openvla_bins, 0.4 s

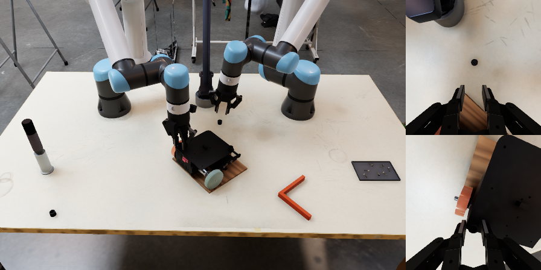R -81 25 1230, 0 76 65, 85 34 -39, 27. L 80 -108 1388, -13 66 74, 98 19 0, 32. Camera 937, 0 -76 -65

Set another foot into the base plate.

128 128 128 128 128 128 82 124 140 175 104 160 130 97
